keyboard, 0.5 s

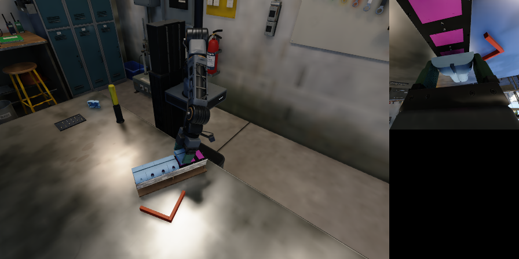R -39 592 587, -31 94 -16, 44 0 -90, 74. Base. Camera 1476, 1 62 79, 100 -2 0

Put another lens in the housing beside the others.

> a2 f6 x14
